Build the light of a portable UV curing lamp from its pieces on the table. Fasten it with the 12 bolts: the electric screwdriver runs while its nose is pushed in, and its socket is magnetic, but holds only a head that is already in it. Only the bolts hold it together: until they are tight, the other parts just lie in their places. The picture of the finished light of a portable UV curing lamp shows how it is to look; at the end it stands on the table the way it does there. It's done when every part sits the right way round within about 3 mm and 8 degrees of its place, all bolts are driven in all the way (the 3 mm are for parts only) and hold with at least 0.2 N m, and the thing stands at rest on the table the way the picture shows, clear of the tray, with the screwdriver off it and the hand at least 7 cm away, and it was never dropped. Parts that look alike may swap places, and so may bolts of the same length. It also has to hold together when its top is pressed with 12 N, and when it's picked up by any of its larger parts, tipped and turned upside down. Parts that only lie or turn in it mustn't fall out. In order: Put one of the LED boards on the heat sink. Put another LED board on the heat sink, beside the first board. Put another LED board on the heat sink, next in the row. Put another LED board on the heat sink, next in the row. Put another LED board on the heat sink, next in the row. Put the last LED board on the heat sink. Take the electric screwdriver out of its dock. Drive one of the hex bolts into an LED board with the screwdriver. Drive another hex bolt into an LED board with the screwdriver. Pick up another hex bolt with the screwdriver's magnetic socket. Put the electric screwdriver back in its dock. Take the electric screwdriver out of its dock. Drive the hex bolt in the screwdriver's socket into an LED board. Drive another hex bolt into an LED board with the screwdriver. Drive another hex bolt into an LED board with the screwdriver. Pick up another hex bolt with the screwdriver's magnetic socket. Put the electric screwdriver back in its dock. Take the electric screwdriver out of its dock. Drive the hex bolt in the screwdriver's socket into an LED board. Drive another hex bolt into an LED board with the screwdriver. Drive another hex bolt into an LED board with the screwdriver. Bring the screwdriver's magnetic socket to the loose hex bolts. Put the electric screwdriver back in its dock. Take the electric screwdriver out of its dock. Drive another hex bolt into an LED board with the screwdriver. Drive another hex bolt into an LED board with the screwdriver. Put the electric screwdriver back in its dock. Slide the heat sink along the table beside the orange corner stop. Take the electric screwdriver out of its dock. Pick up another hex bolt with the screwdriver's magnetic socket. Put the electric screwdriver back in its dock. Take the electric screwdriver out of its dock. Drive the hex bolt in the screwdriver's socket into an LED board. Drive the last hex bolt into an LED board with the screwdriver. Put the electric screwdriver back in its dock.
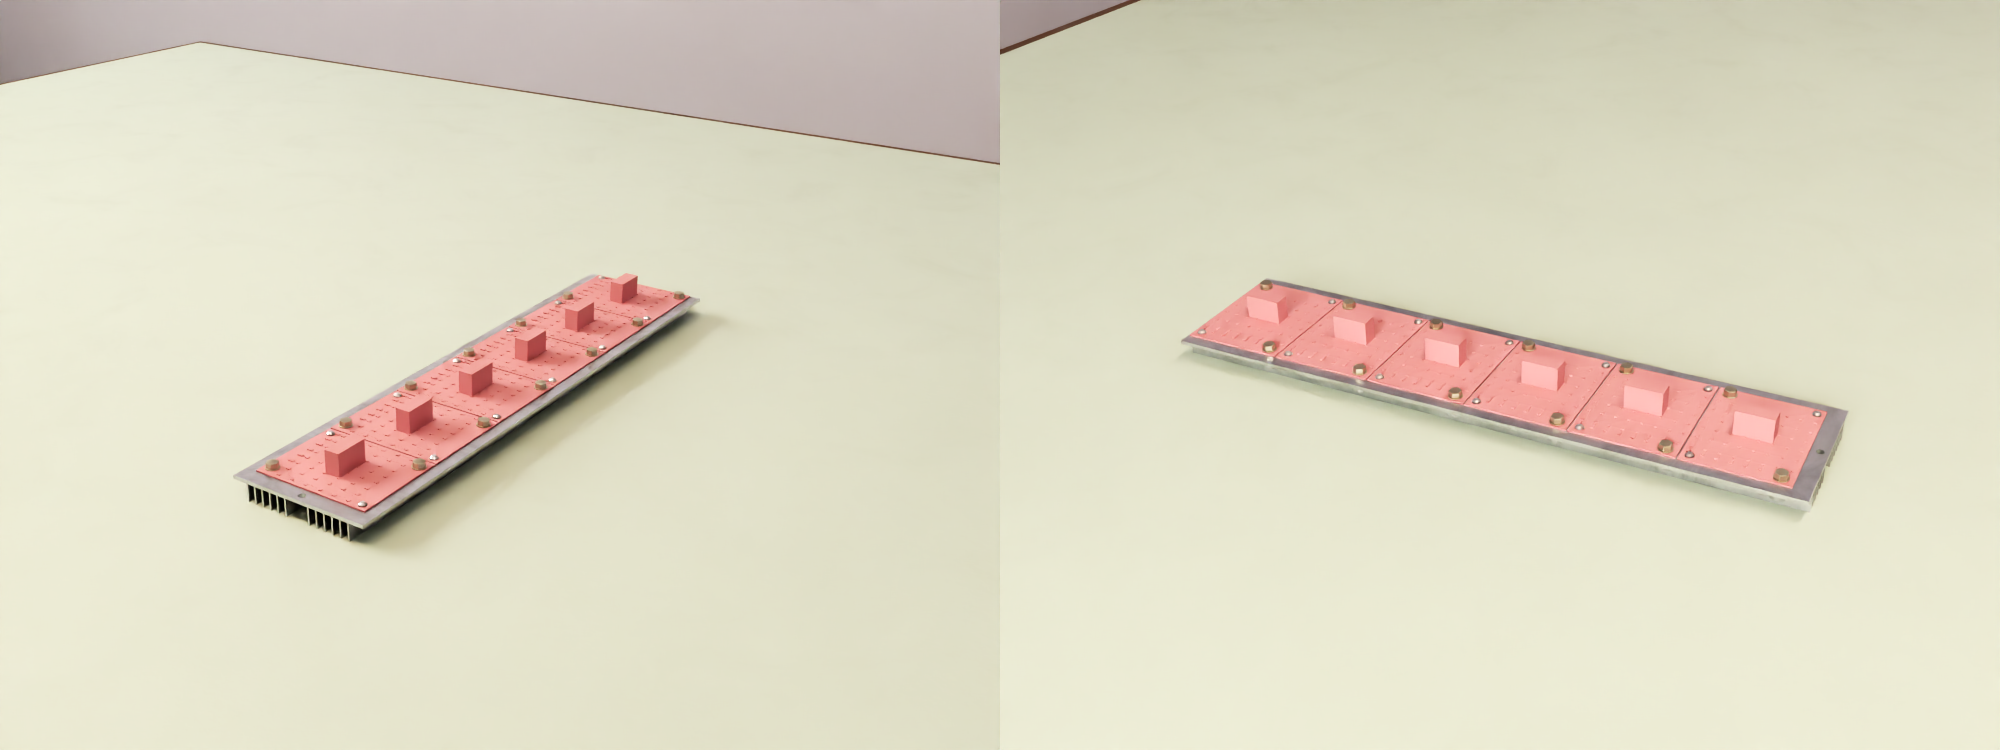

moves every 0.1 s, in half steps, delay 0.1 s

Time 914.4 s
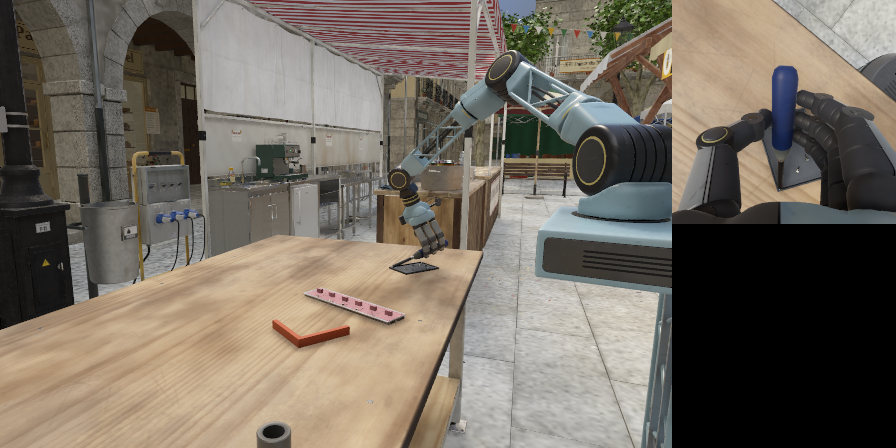C509 R585585641539592508520500402025t500474675i530523678m500523678r470522677e624450574

R495500497
R497498498
R503494499
R509490501r500486496
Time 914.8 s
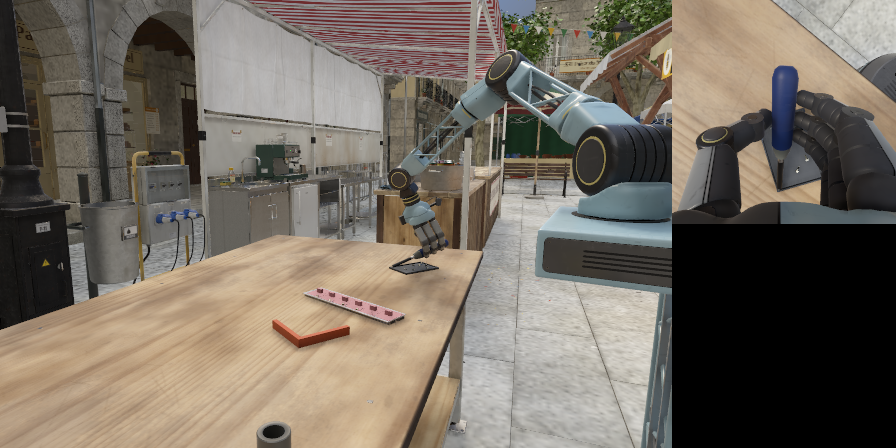C509 R585584641539592508520500402025t500474675i530523678m500523678r470522677e624450574

R518484502500500500500
R527480506
R524482506r500486495
R517490504
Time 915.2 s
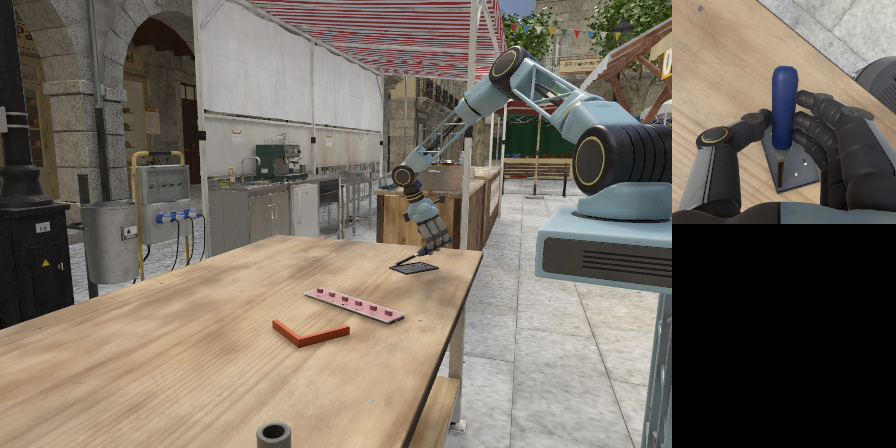C509 R589581642539592508520500402025t500474675i530522678m500523678r470523678e627447573

hold
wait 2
R500498500
hold
hold
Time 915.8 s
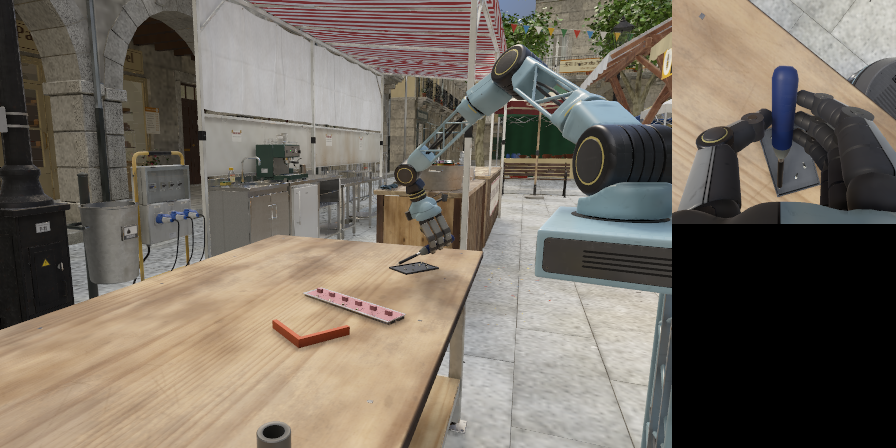C509 R591581642540592507520500402025t500474675i530522678m500523678r470523678e628447573

hold
hold
hold
hold
hold
hold
hold
hold
hold
hold
hold
hold
hold
hold
hold
hold
hold
hold
hold
hold
hold
Rr500485494
hold
hold
Rr500486495
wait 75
